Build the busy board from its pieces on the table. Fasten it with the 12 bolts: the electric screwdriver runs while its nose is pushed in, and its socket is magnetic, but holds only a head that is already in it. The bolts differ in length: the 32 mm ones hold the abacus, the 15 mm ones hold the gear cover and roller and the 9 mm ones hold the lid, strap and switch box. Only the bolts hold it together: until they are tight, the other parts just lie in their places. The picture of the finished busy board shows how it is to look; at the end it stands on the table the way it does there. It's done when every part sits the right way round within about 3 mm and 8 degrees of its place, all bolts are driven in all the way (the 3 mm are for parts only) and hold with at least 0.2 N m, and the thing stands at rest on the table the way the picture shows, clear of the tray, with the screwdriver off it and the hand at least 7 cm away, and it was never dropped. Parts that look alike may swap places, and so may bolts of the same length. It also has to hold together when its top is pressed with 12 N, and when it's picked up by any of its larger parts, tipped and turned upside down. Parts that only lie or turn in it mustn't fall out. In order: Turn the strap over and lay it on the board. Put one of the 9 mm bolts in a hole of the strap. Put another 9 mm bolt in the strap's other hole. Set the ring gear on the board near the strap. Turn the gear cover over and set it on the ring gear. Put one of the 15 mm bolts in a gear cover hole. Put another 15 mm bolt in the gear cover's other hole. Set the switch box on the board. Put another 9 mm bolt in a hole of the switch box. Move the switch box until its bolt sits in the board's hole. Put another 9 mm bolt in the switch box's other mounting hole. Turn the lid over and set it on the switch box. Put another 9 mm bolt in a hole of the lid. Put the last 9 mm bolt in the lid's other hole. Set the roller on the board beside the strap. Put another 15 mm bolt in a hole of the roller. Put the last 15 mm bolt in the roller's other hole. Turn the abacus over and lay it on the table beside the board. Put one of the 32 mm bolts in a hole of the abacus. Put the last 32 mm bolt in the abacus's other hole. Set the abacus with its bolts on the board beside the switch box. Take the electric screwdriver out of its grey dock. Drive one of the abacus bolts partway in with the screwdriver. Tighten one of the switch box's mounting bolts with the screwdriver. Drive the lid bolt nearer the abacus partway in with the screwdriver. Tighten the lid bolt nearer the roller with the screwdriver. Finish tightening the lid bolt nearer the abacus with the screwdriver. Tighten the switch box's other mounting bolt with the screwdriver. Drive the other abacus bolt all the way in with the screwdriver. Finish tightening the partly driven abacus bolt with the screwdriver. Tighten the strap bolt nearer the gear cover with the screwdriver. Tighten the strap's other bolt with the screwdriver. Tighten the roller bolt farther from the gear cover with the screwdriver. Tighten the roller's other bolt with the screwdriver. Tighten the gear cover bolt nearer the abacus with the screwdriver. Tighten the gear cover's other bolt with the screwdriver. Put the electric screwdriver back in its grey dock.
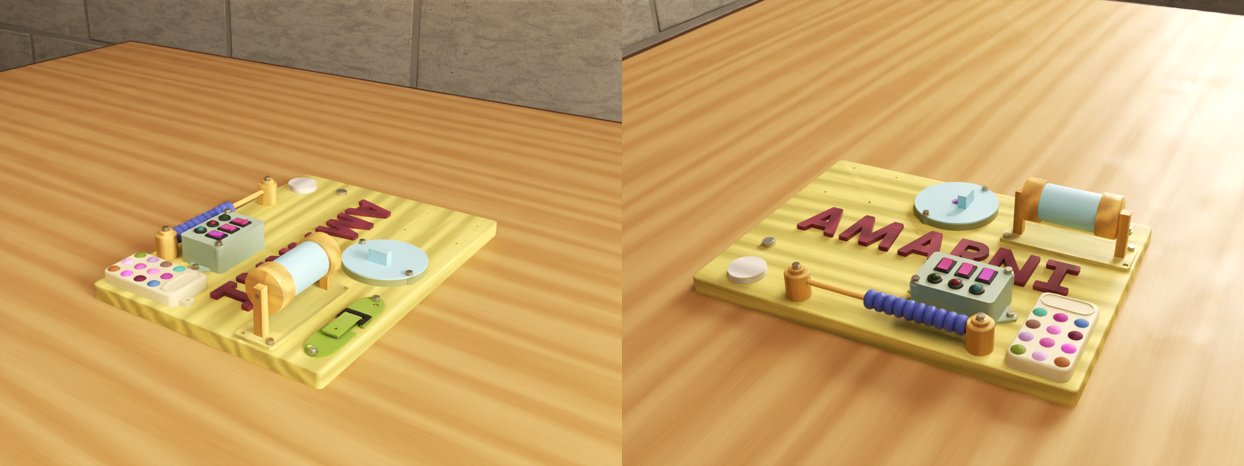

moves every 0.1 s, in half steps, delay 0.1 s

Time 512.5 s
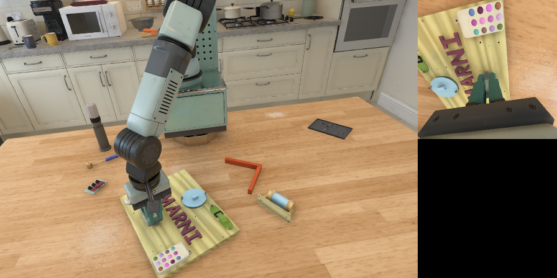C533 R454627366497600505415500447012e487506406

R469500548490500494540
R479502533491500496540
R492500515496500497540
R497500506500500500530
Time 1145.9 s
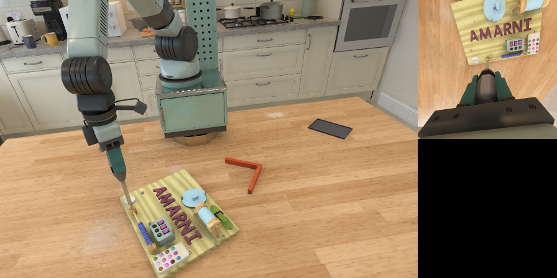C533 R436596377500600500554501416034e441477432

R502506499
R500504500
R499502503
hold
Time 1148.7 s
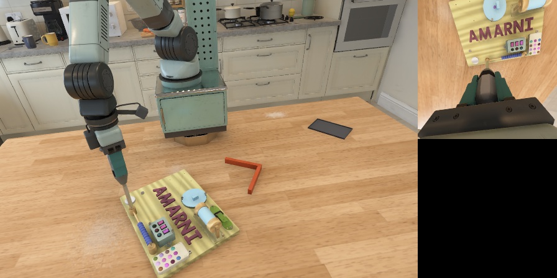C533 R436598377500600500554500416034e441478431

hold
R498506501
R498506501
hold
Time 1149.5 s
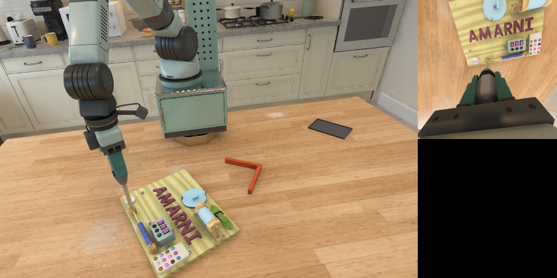C533 R436598377500600500554500416034e441478431

hold
hold
hold
hold
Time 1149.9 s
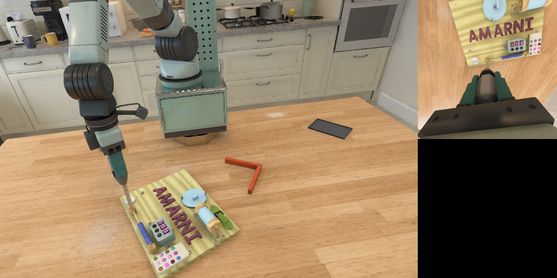C533 R436598377500600500554500416034e441478431

hold
hold
hold
hold
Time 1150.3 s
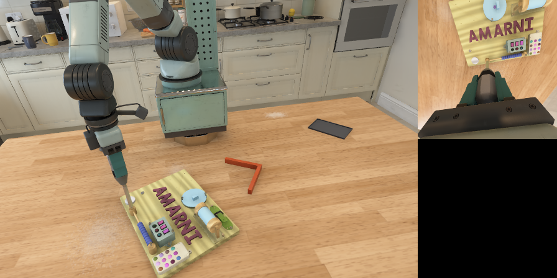C533 R436598377500600500554500416034e441478431

hold
hold
hold
hold
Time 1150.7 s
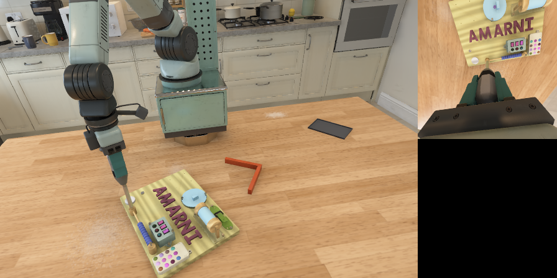C533 R436598377500600500554500416034e441478431

hold
hold
hold
hold
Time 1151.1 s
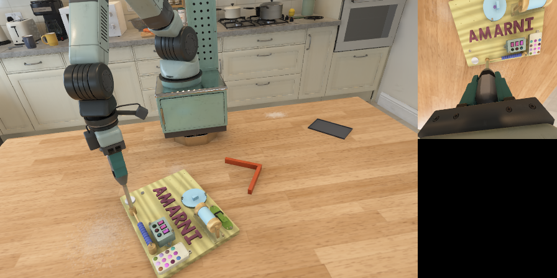C533 R436598377500600500554500416034e441478431

hold
hold
hold
hold
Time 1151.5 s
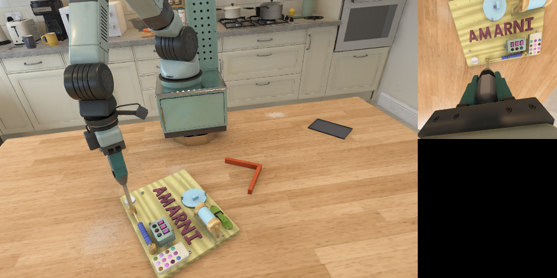C533 R436598377500600500554500416034e441478431

hold
hold
hold
hold
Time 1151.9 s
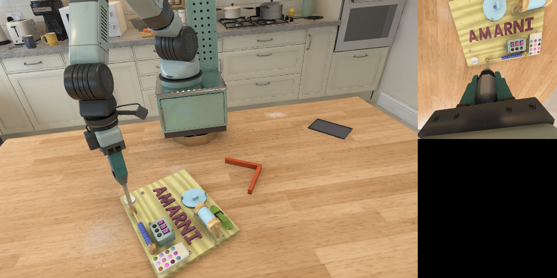C533 R436598377500600500554500416034e441478431

hold
hold
hold
hold
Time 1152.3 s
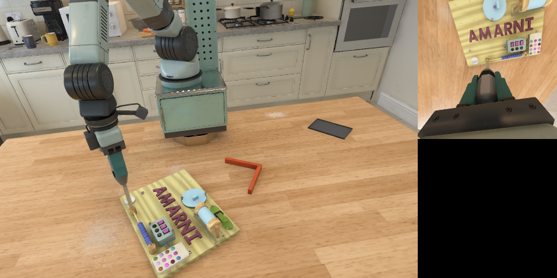C533 R436598377500600500554500416034e441478431

hold
hold
hold
hold
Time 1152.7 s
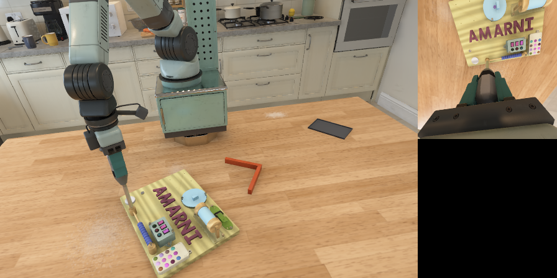C533 R436598377500600500554500416034e441478431

hold
R499496503
R499472503501494502500
R501456502501490502500
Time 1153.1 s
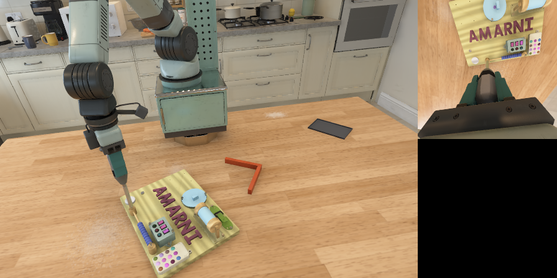C533 R436596377500600500555500417034e441477432

R499462498500492500500
R499484498
hold
hold
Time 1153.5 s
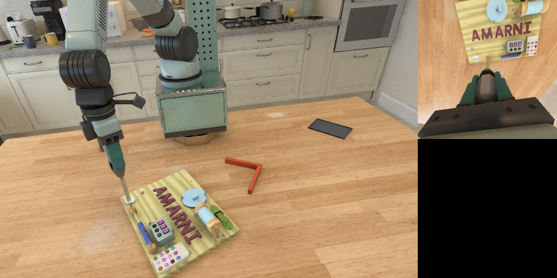C533 R436592377500600500558500419034e442475434

hold
hold
hold
hold
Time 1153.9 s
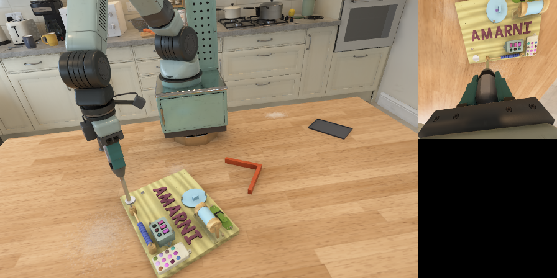C533 R436592377500600500558500418034e442475434

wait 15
R502498499
R511500494
R522504486500502500500
R541510474500504500500
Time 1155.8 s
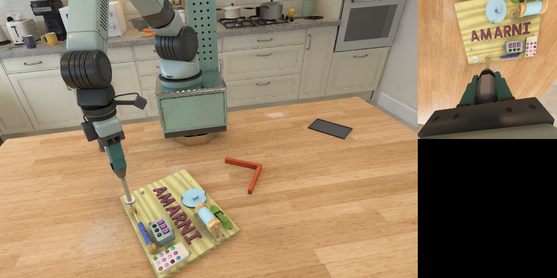C533 R438592376500600500558500418034e443476433

R555514467498504501500
R564518462498506501500
R562518463e525522466
R546516471500504500500
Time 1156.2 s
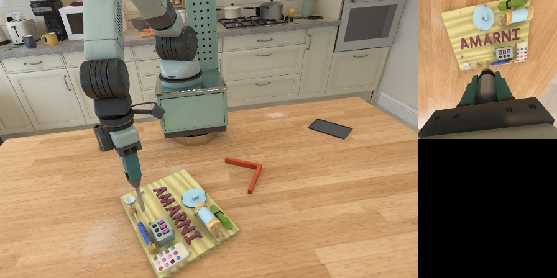C533 R449596369499600500555500416034e448479426

R530514484
R512508494
hold
hold
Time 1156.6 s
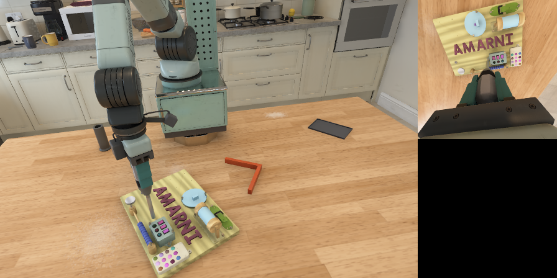C533 R454598366499600500554500416034e450481424

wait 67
R500502500
R503508501
R504510503
R505508502
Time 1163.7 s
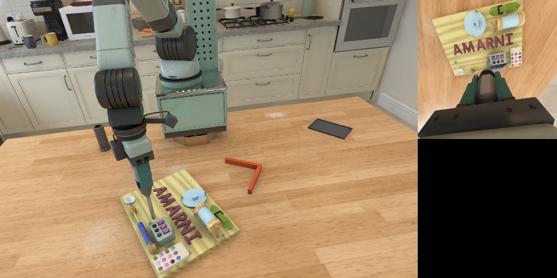C533 R454600367499600500554500416034e450482423

R503508501
R502510499
R502512499
R502510499
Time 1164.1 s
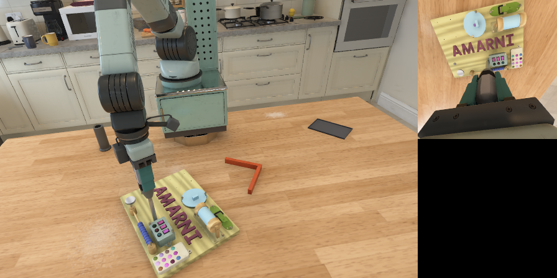C533 R454602367499600500554500416034e451483422

hold
R499502498
hold
R500506500
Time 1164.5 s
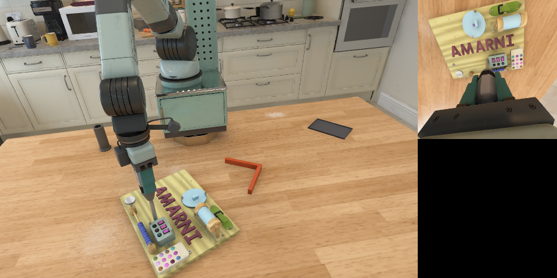C533 R455603366499600500554500416034e450484421

R501508502
R501510502
R501510502
R500510500
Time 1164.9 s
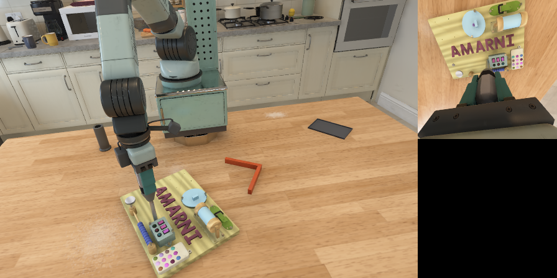C533 R455604366499600500554500416034e451484421

hold
R499508503
hold
hold
